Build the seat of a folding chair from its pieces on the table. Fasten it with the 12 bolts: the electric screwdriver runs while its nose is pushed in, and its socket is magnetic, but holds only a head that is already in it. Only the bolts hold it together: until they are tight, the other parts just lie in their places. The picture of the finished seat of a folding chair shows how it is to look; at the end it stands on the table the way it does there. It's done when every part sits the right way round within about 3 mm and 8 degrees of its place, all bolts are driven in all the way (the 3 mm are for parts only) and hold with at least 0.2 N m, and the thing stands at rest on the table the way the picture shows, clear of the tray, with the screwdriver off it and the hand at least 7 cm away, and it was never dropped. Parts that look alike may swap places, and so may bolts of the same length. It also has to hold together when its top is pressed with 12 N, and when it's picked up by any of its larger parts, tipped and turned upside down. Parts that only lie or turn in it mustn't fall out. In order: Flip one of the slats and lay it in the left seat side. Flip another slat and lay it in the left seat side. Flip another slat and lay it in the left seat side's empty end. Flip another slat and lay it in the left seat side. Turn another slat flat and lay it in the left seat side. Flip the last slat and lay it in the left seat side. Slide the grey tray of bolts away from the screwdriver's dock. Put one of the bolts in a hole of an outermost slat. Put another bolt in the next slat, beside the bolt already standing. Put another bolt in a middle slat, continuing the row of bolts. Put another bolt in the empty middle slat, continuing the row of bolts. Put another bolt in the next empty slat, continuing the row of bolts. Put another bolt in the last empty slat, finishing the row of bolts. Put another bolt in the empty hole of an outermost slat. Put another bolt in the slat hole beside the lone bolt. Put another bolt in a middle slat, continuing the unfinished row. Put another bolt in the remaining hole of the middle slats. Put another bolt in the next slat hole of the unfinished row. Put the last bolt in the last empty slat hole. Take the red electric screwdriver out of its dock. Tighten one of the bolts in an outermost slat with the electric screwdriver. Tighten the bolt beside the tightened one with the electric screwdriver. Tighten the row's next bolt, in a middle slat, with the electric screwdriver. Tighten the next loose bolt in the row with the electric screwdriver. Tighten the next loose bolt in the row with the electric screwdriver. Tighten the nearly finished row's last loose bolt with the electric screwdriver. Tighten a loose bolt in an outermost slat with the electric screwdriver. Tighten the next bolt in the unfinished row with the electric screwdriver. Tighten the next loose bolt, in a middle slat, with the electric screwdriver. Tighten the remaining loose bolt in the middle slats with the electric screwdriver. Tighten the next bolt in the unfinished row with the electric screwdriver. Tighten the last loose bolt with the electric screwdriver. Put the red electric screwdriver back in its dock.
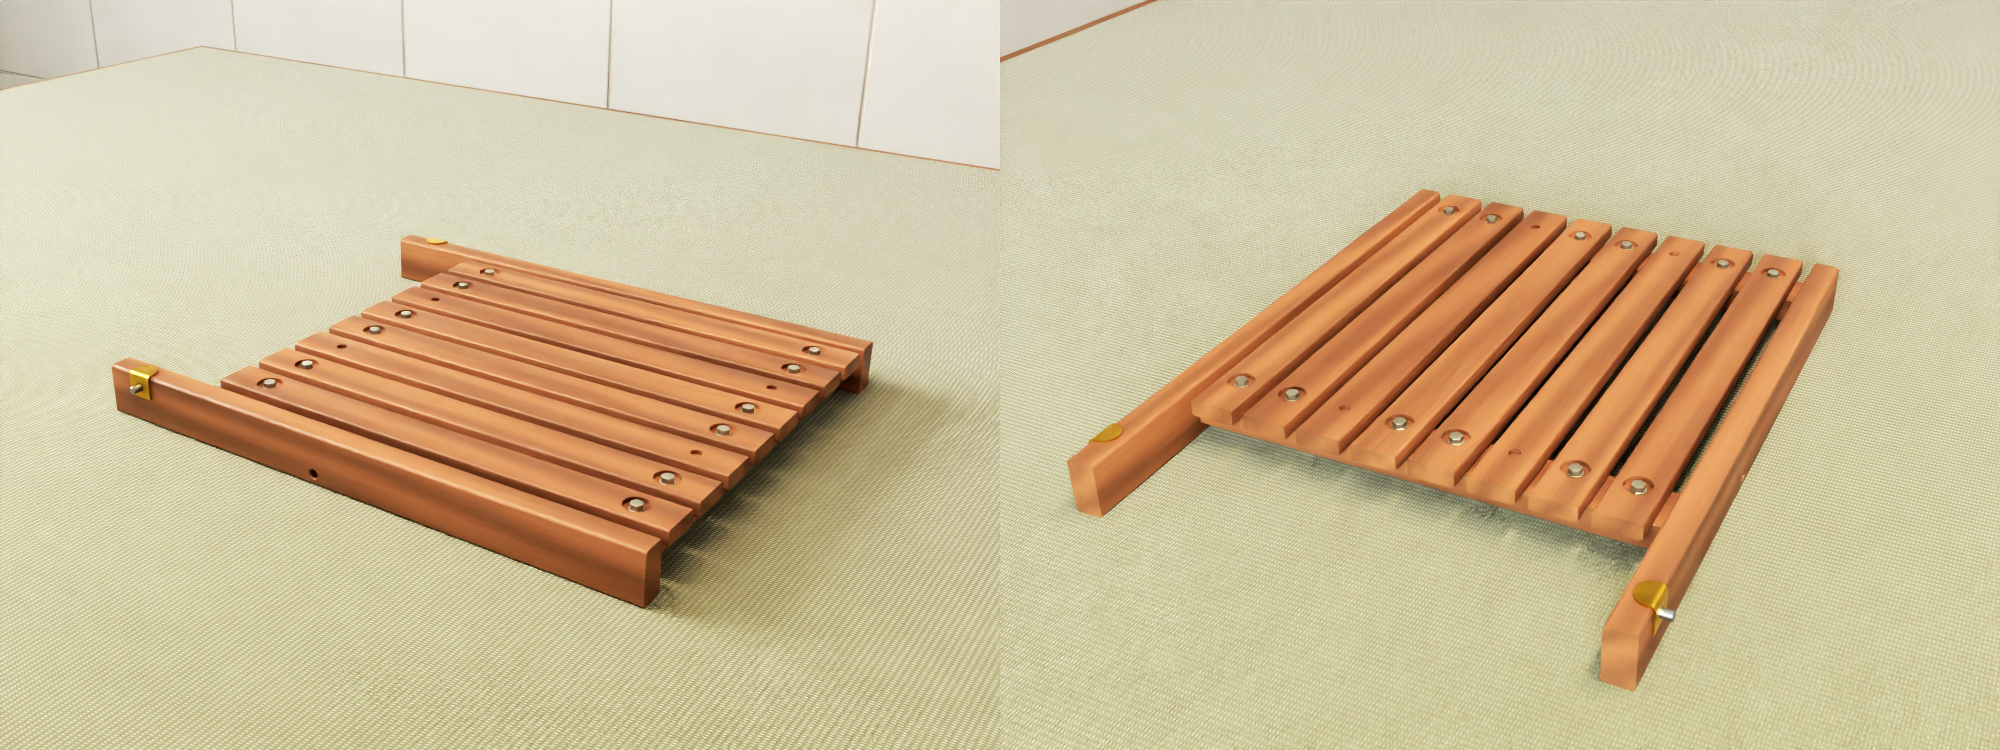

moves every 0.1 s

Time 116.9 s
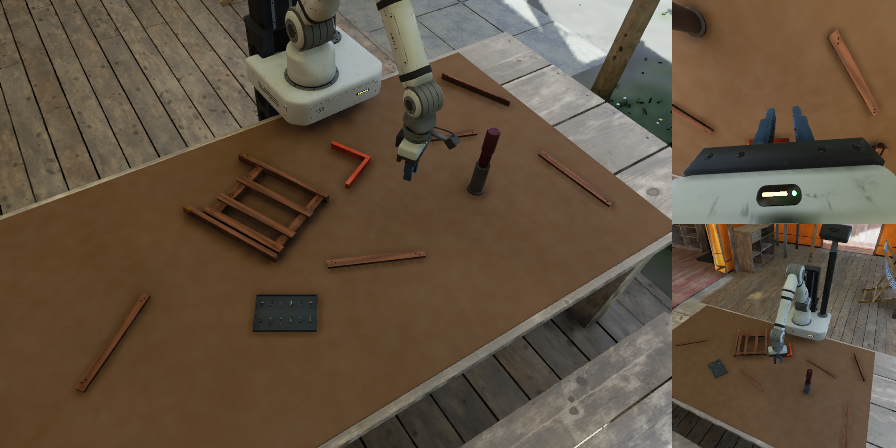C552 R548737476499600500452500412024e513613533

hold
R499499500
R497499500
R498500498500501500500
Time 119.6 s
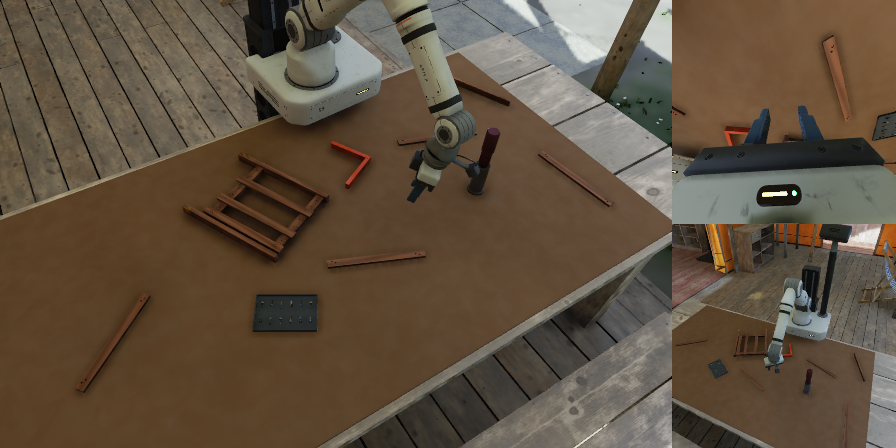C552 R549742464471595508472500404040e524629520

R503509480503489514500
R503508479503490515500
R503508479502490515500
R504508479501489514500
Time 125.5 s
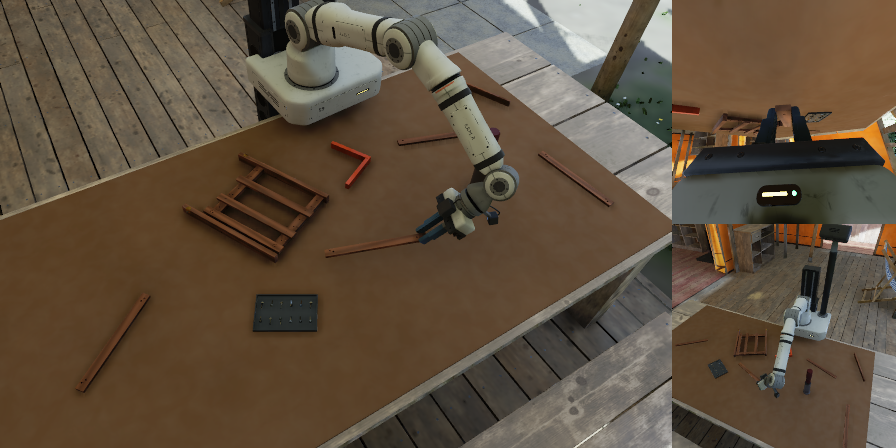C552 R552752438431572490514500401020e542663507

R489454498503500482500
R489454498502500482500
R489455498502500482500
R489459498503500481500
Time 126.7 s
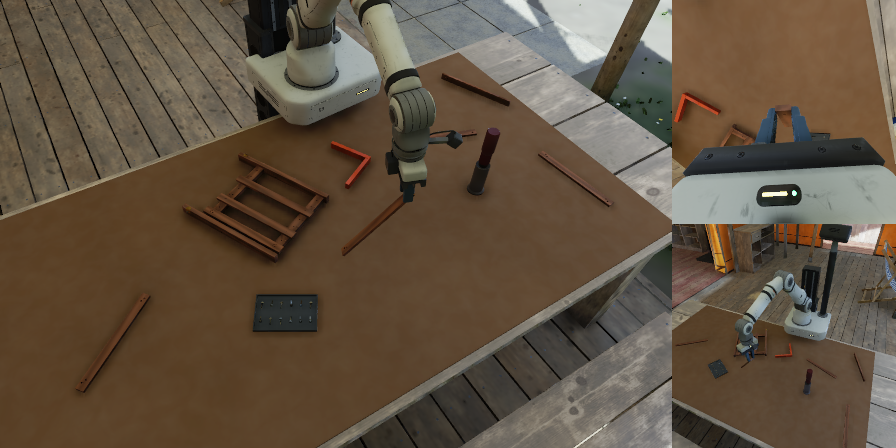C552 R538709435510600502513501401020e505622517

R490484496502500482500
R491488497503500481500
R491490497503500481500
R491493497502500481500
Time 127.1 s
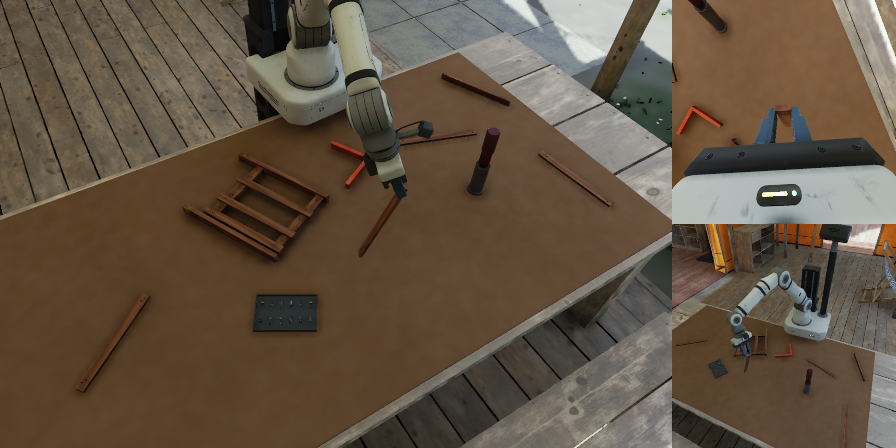C552 R534704433536593505513501401020e496620517

R491495498502500481500
R490498497503500481500
R490502496503500481500
R490505496503500481500
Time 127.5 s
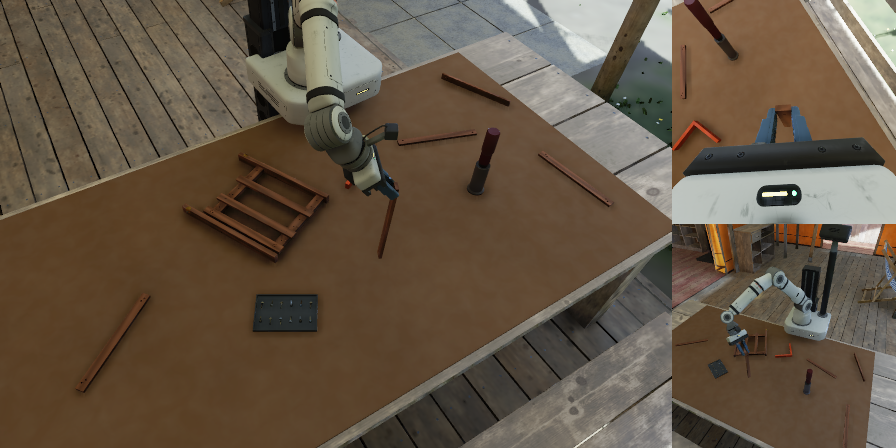C552 R530704432561579509513501401020e489622513

R490508498503500482500
R490510498502500482500
R491513497502500481500
R491514497502500481500
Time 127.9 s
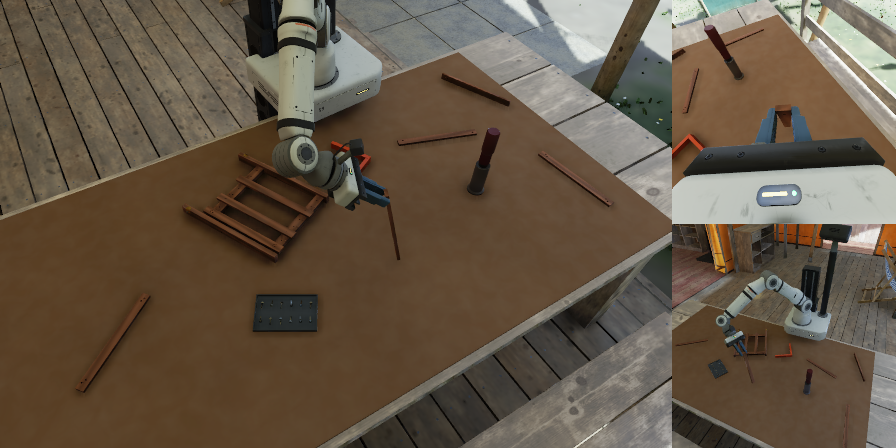C552 R526708431580559511514500401020e482628507

R490515497503500482500
R492515498502500486500
R495515498501500492500
R496514499
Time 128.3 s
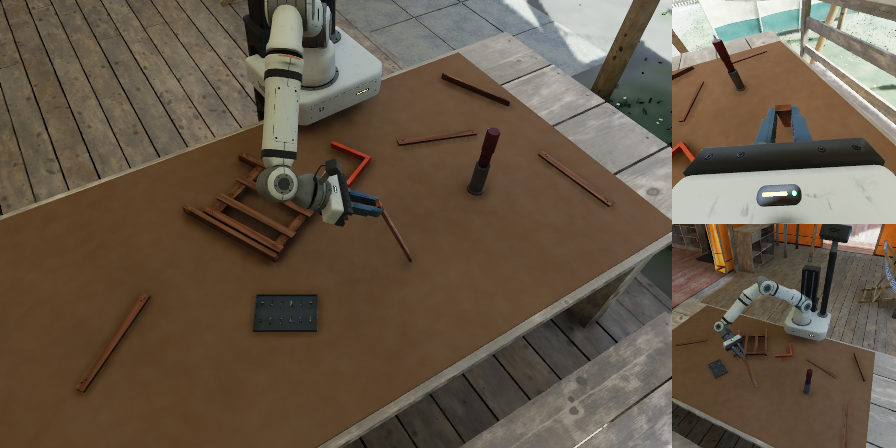C552 R523714430589545512514500401020e477637500

R493515500500500503500
R485516499499500508500
R476517497498500514500
R470520496498500518500
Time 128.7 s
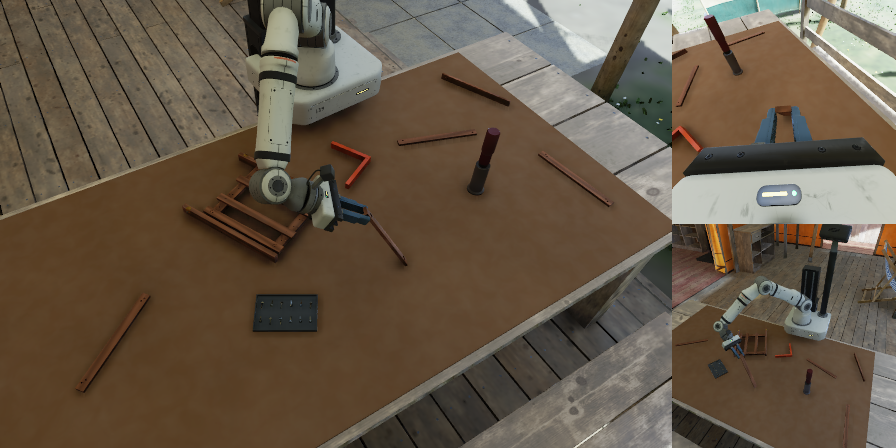C552 R515721429582556511514500401021e475638499

R469523495498500520500
R471525496497500520500
R472526496497500521500
R474528496497500521500
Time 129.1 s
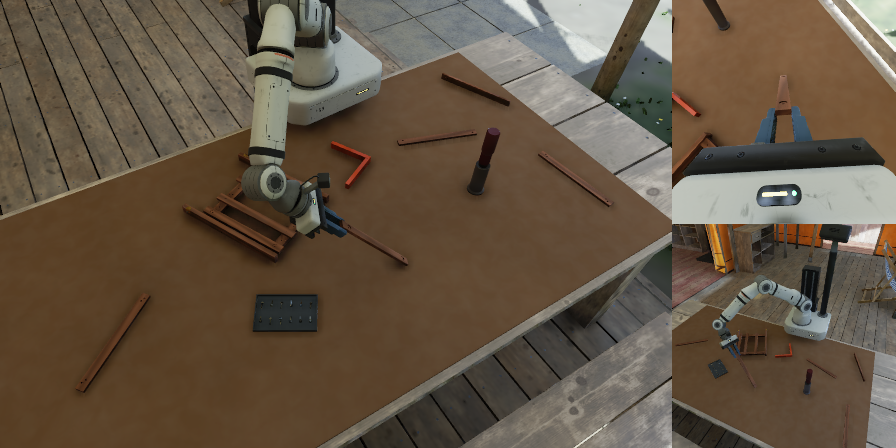C552 R503731427564577509513500401021e474637500

R475528496497500521500
R475529496497500520500
R476531497498500520500
R478535497498500520500
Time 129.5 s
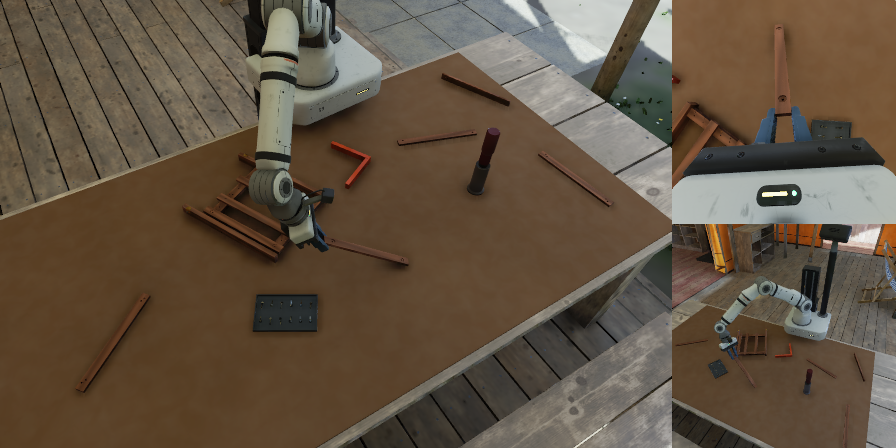C552 R493743425540591506514501401021e475638499

R480538498497500520500
R483536498497500518500
R487531498497500516500
R491527498498500513500
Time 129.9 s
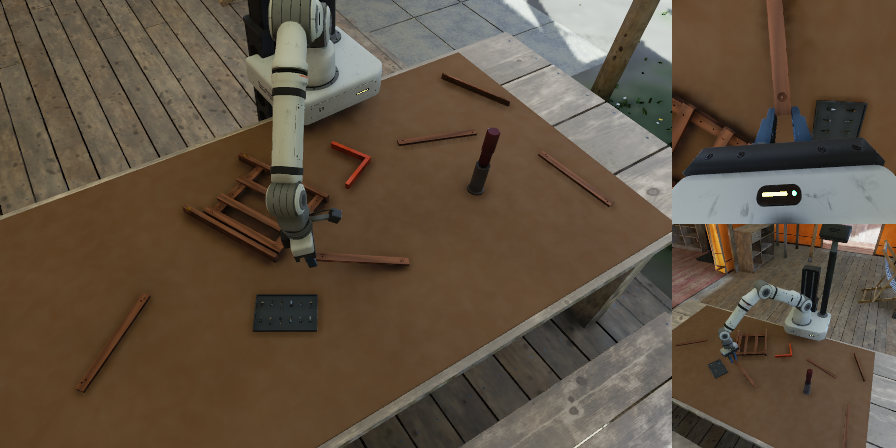C552 R486758424517598502514500401021e478642496

R494523500499500510500
R495521500499500509500
R496520499498500508500
R496519499499500507500
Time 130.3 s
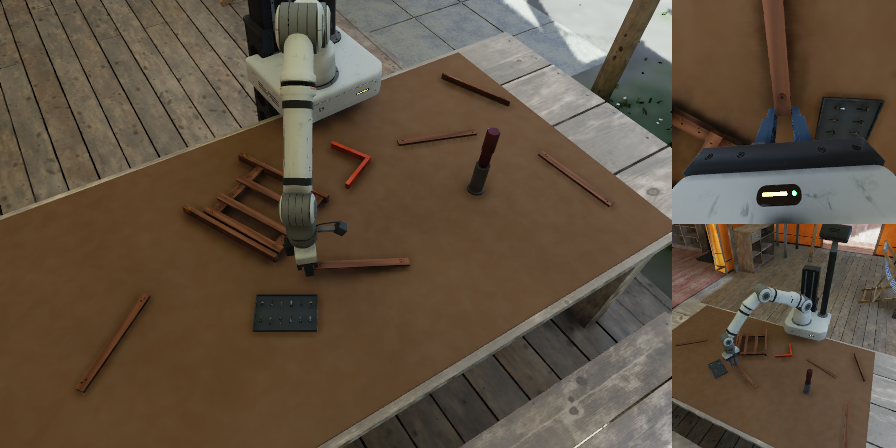C552 R484767424505600501514500401021e481647494

R497517500499500506500
R498511500499500505500
hold
R500501500
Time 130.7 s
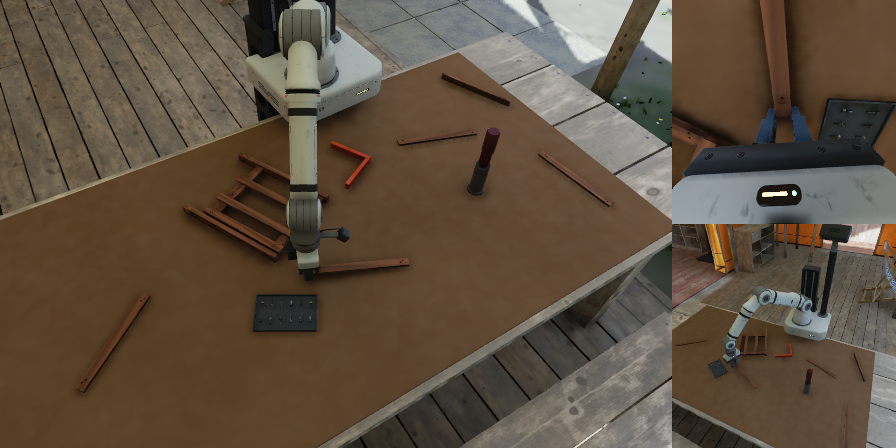C552 R483771424500600500514500401020e483649492

hold
hold
R500500500500500500515
R500500500500500500510
hold
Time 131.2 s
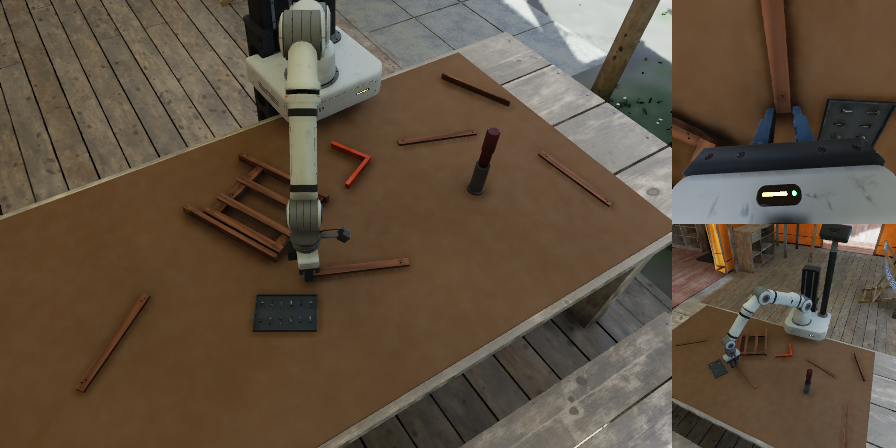C552 R483771424499600500514500401029e483649492

hold
hold
hold
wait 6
R500496501500500500506
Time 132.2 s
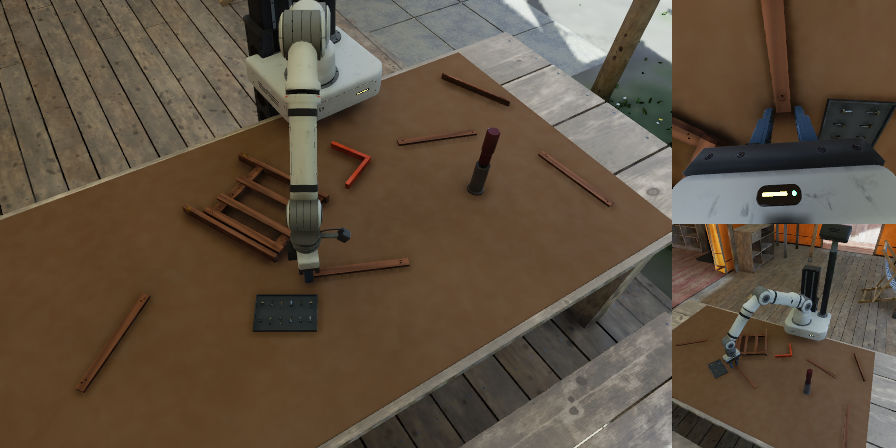C552 R483771424499600500514500401030e483649492

R502486501
R509478502
R524476503
R537478505
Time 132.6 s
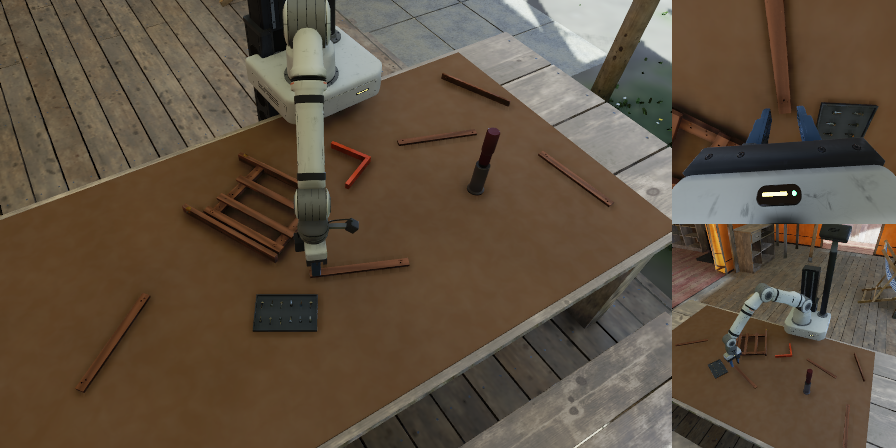C552 R490763425499600500514500401036e485644495

R543480506
R540486506
R531500504
R520514503
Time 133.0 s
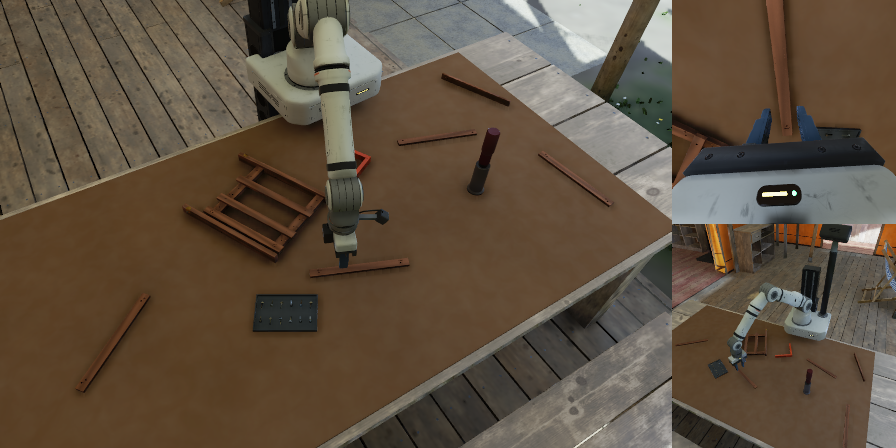C552 R505760427499600500514500401036e494641498

R509521501
R503517500
R500509501
hold
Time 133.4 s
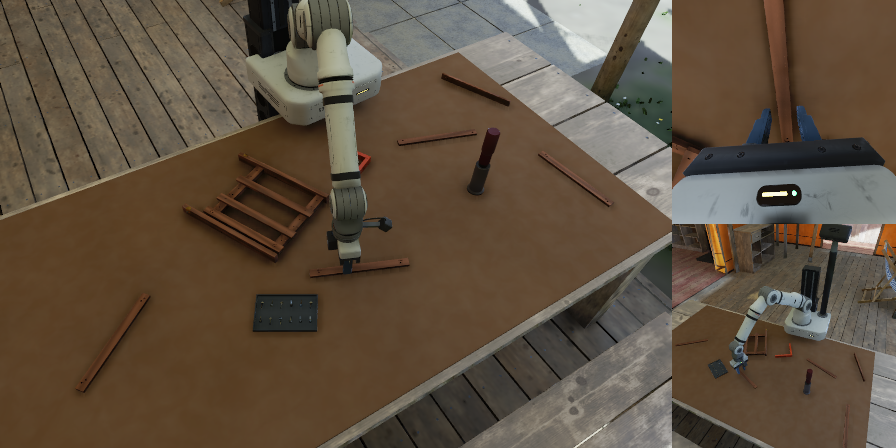C552 R507765427499600500514500401036e496645496

hold
R500500500
hold
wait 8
R500500500500500500495
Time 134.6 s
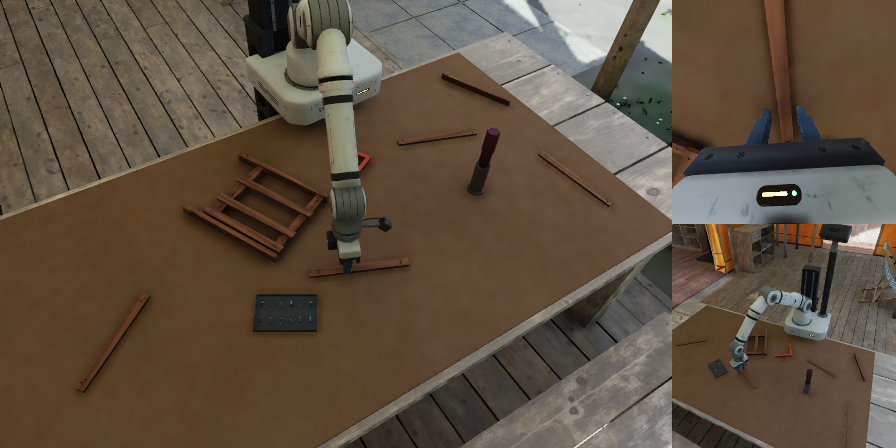C552 R507766427499600500514500401036e496645496

R499505499
R499511499
R499513499
R499510500
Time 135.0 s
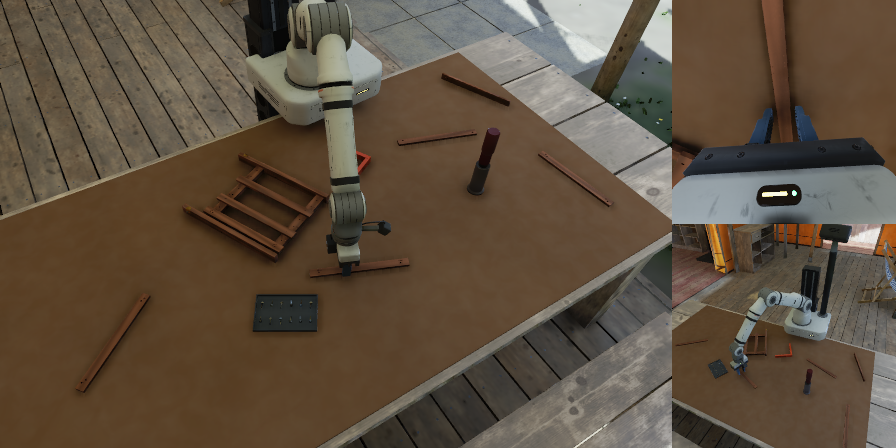C552 R506769427499600500514500401031e496647494

R500505500
hold
hold
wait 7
R499500500500500500485
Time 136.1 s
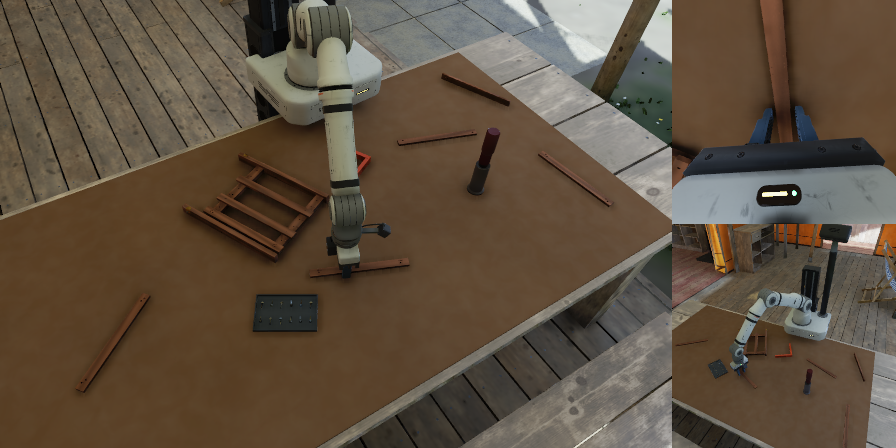C552 R506770427499600500514500401031e496648494

hold
hold
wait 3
R500500501500500500494
hold
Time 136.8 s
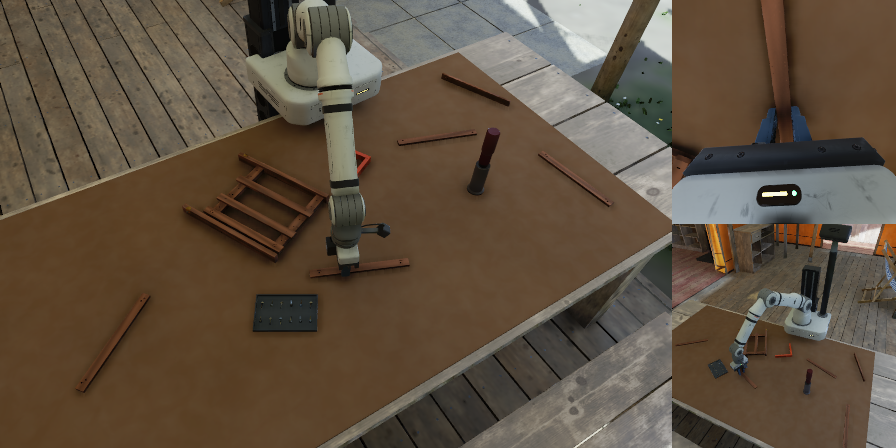C552 R506771427499600500514500401020e496648494

hold
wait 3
R500493500
R500482500
R497472502
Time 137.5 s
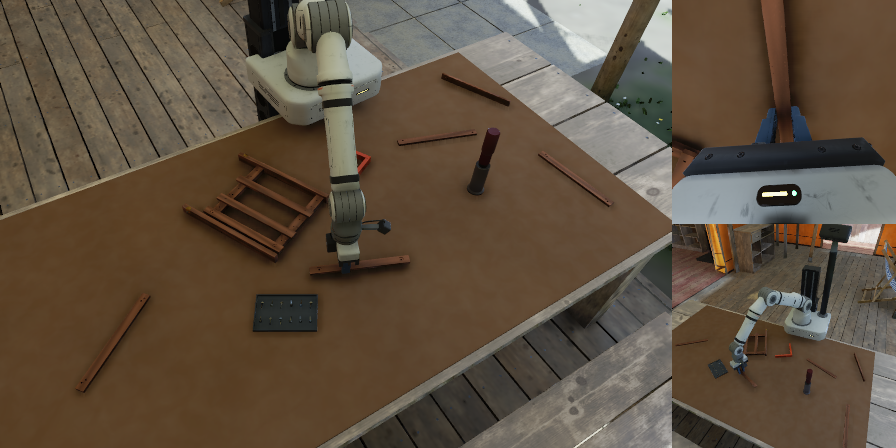C552 R506766427499600500514500401020e496646495

R492469506500502500500
R483475515500506499500
R471484525500510499500
R463491531500512500500
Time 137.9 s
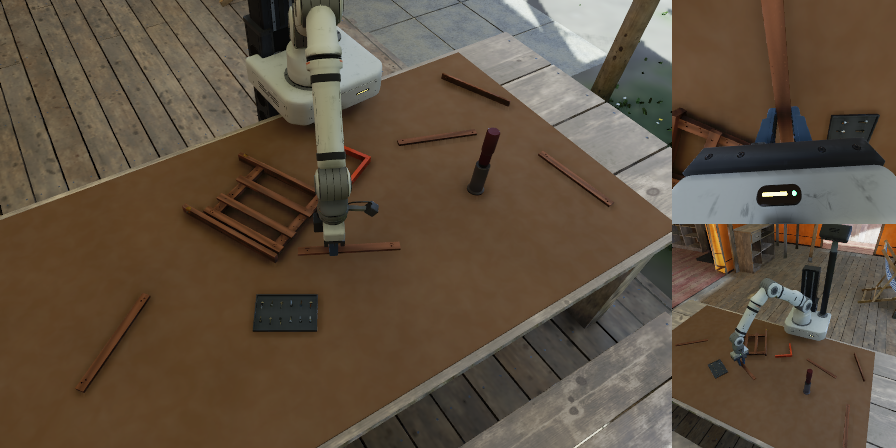C552 R497757435500600499503499400020e491636501

R461494532501513500500
R461495532501513500500
R460496532500513500500
R459496533500513500500
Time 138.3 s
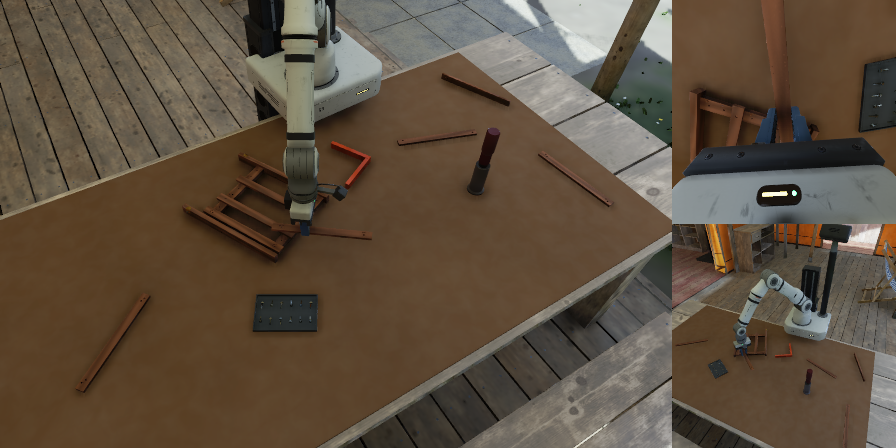C552 R480755448501600500484500401020e482627508

R458495533500513500500
R458495533501513501500
R459496533501512501500
R460496532500512500500
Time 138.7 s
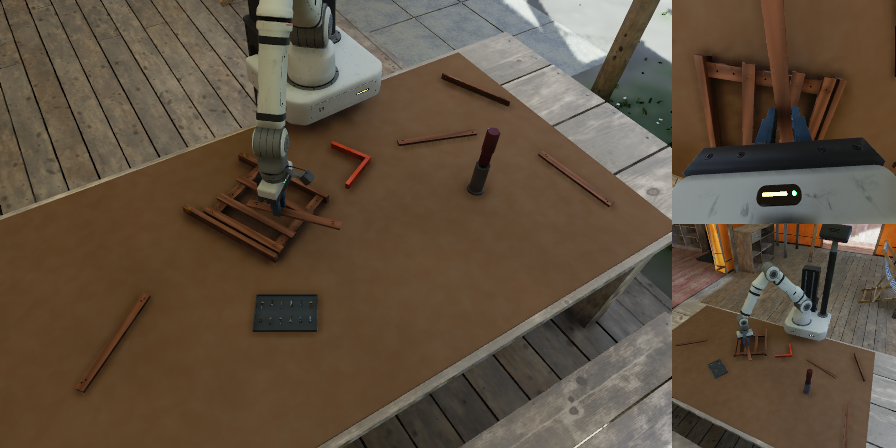C552 R463753462500600500466500406020e472620516

R461495532500513500500
R463497532500513500500
R465502530500512500500
R472510524501509500500
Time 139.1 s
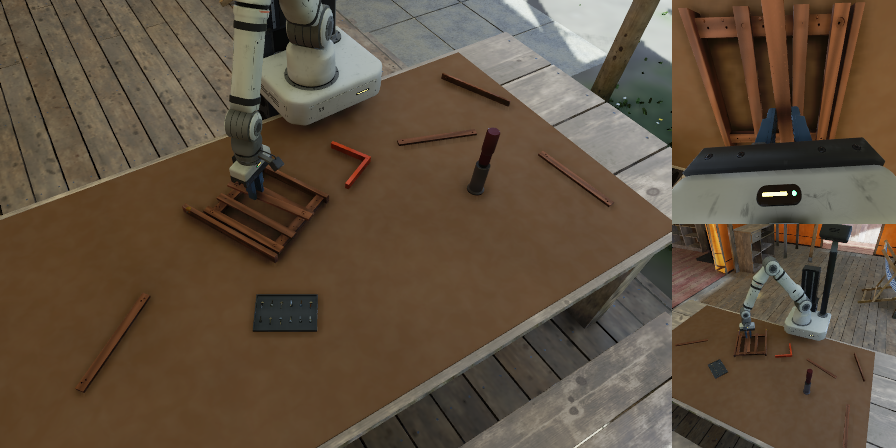C552 R447753475501600499449500414020e463616523

R481516515501506501500
R490520507500503501500
R496521503
R498515502
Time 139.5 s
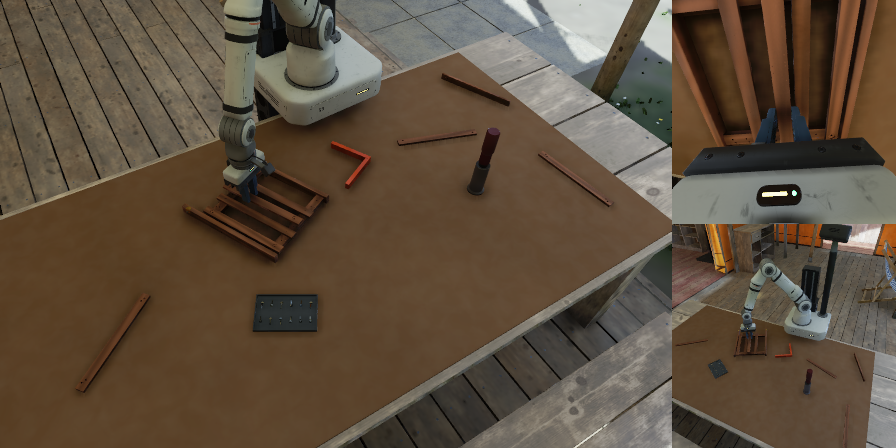C552 R443760478500600499446500416020e459620520

hold
hold
hold
hold
hold
R500500500
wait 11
R500501500
R500503499500501500500
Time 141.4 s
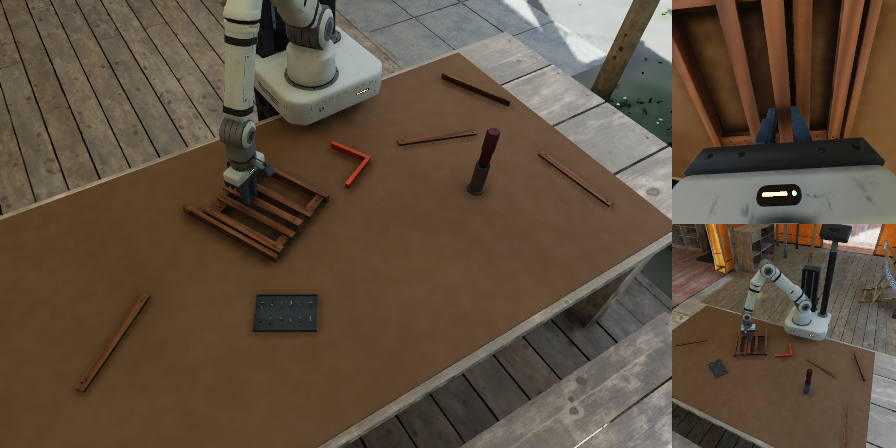C552 R443762479500600499446500416020e458621519

R499505498
R499505498
R499504499
R500503499
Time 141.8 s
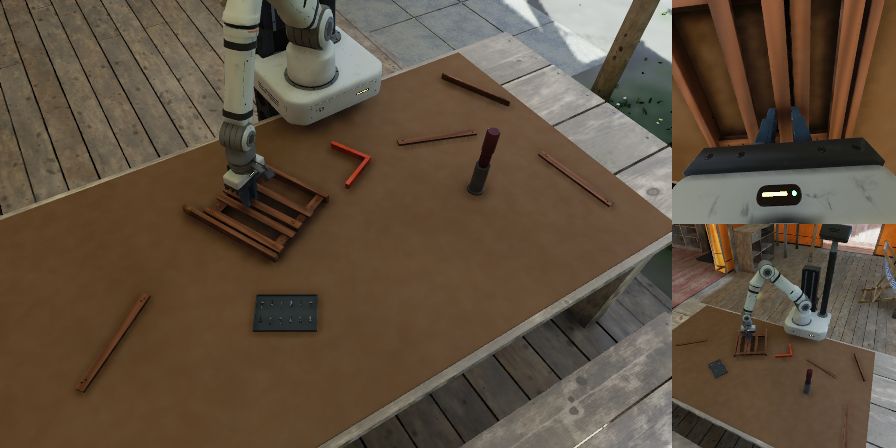C552 R443764478500600499446500416020e457623517

R500503500
R500503500
hold
R500500500 B500500500
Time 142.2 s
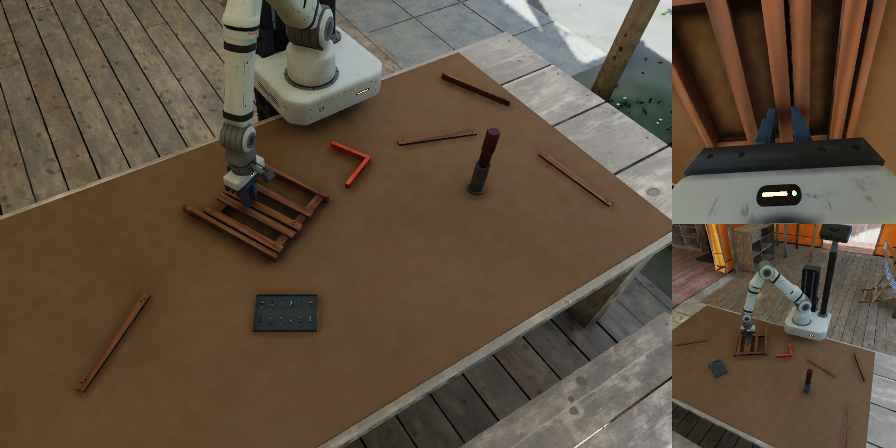C552 R443765478500600499445500416020e457623516

hold
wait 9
R500500500500500500515
R500500500500500500504
hold
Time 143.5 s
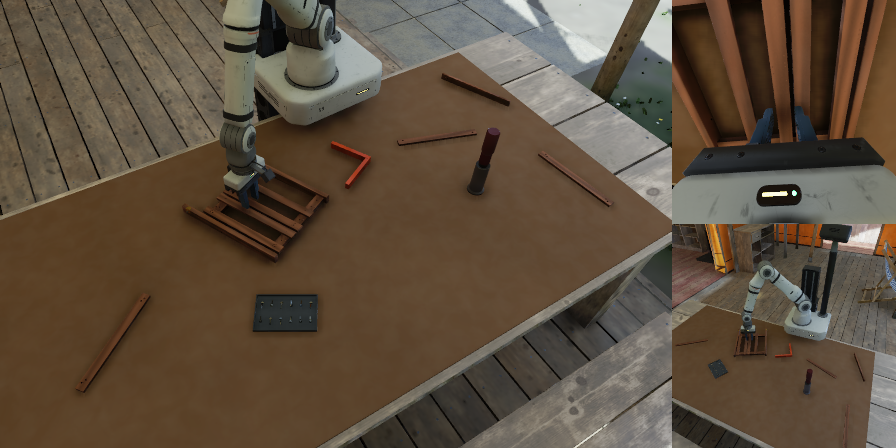C552 R443765478500600499445499416034e457623517

hold
hold
hold
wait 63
R500497500
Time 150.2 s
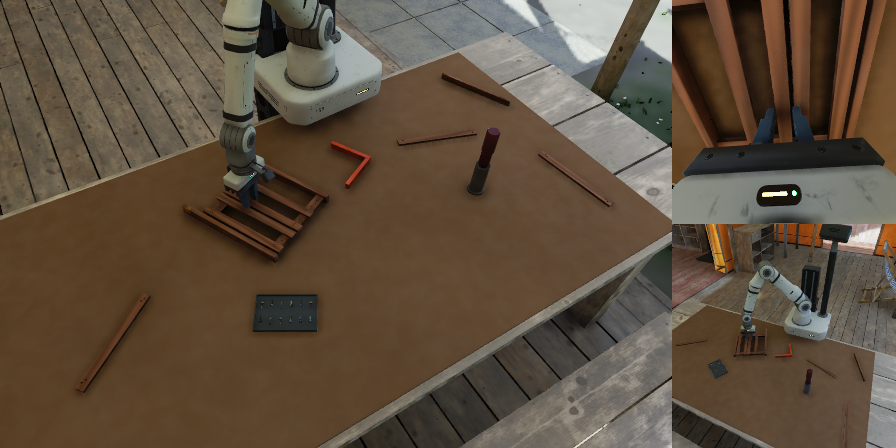C552 R443765478500600499446499416025e457623517

R501487501
R505479502500498500516
R516479505501494502500
R528484508502489503500
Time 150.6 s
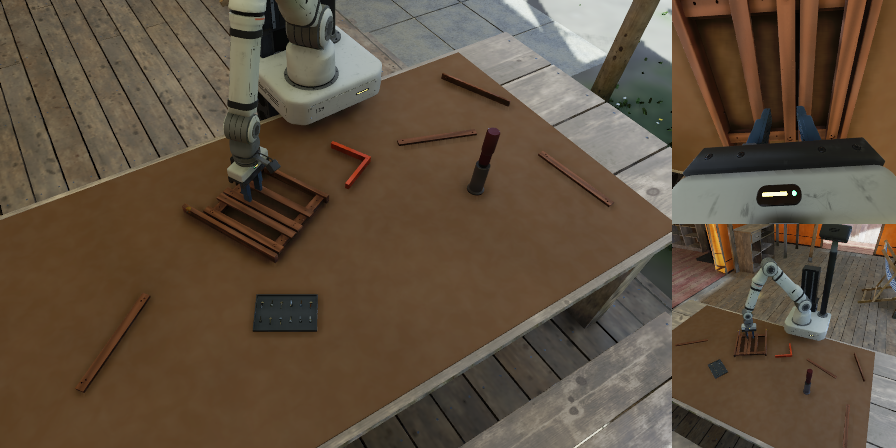C552 R447758479498600500451499413040e461618521

R538492511502485504500
R543497513502483505500
R545499512502482505500
R546499511502482505500
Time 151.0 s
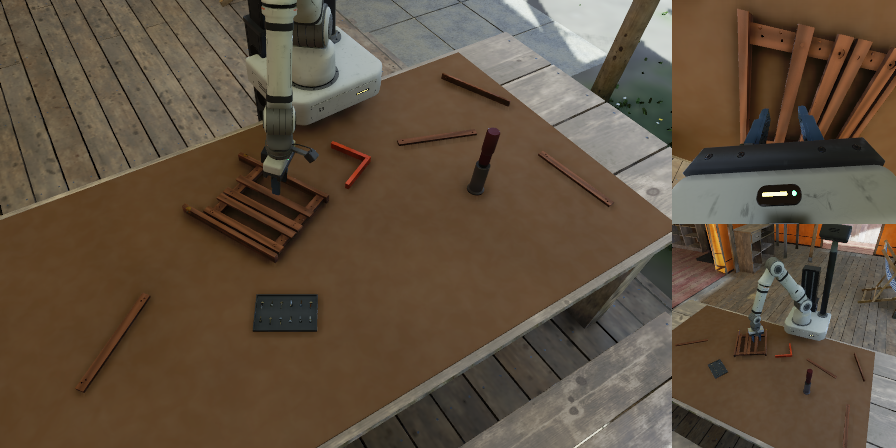C552 R465756484491600502474499403040e474614523

R546500511502483505500
R547501511501483505500
R547501511501482505500
R547500512500482505500
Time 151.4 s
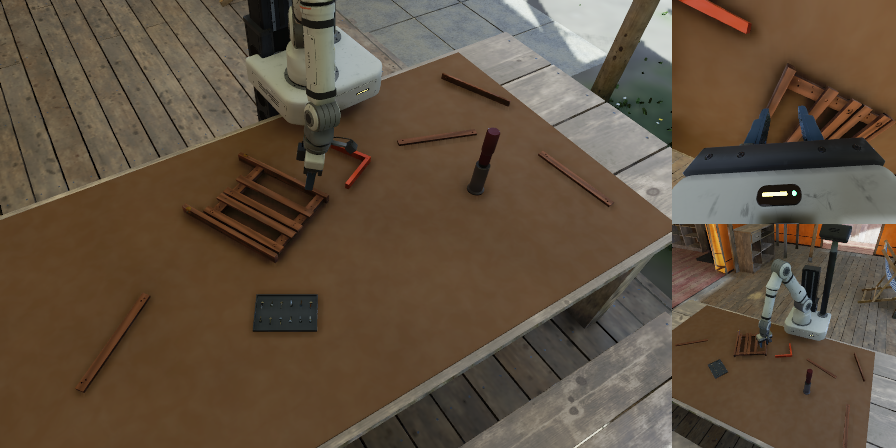C552 R485756489482598500500500400040e488613525

R547500512500482505500
R547499511500482505500
R547498511499483505500
R546498512499483505500
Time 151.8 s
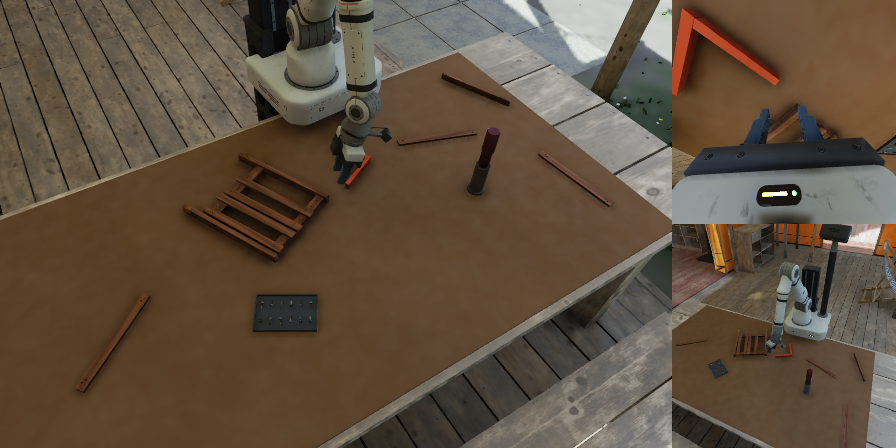C552 R505756494475597493525499403040e504613529

R545498512499482505500
R545498511498482505500
R545498510497482505500
R546499510497482504500
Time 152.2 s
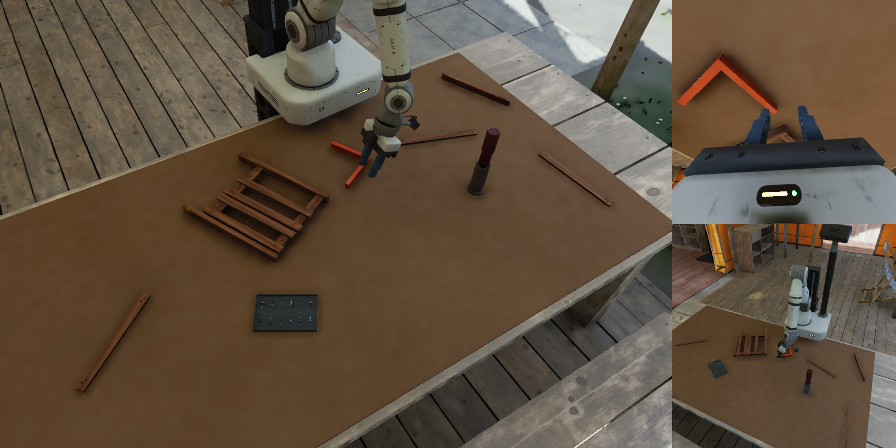C552 R524755498470594482550499414040e517614535

R547499510498483504500
R547499510497483504500
R547499510497482504500
R547499510496482504500
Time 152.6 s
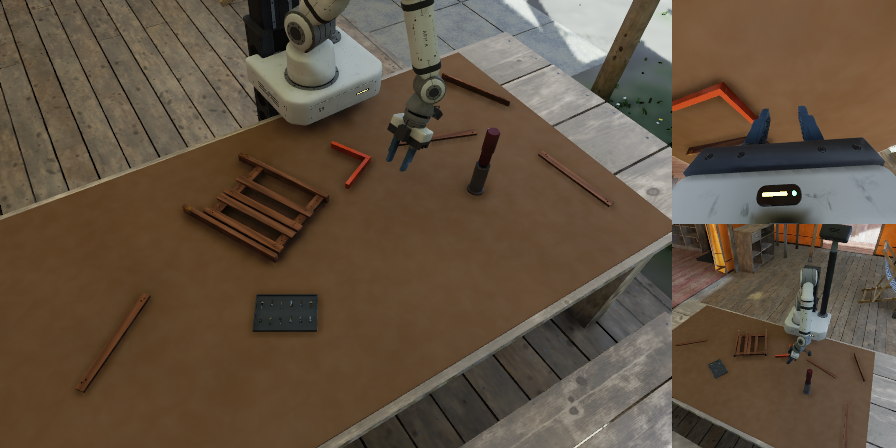C552 R544754503471591470571500429040e530616543

R548499509496482503500
R549499509496483503500
R549499510496483503500
R549498511495482503500
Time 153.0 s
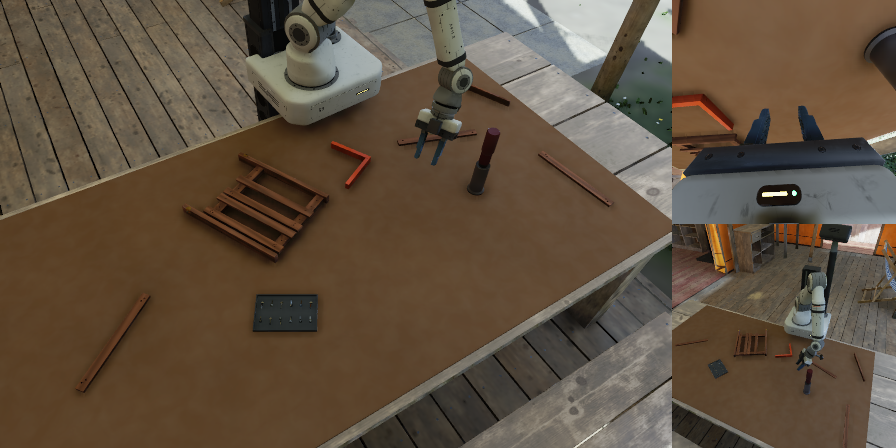C552 R565754507475587458587500450040e540620550

R548498511495482502500
R548498511495482502500
R548499511495482501500
R549499512495482501500
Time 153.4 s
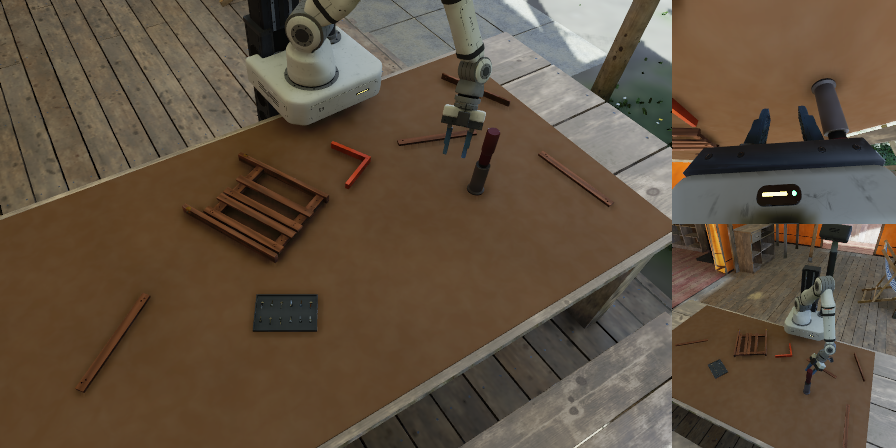C552 R586753511486583446597500474040e548624558

R548499511494482501500
R549498511494482500500
R550499511494482500500
R550499511495482500500
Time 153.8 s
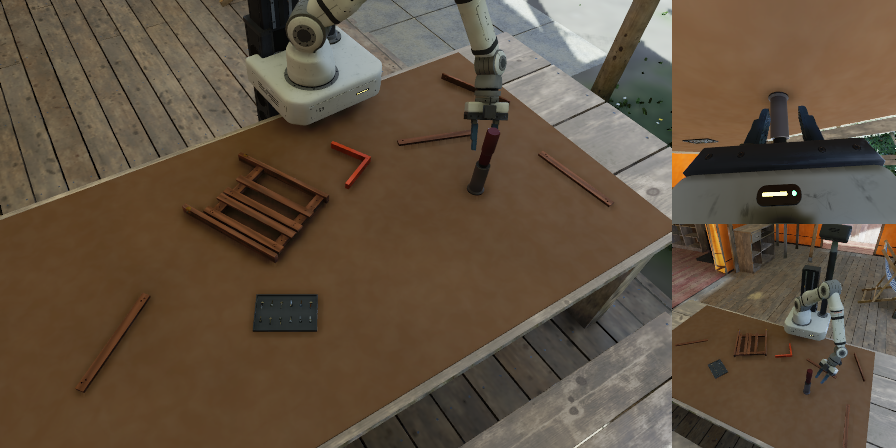C552 R604753516498578438600500497040e555629564

R551499511495482499500
R551498511494482499500
R551498512494482499500
R551498513495482498500
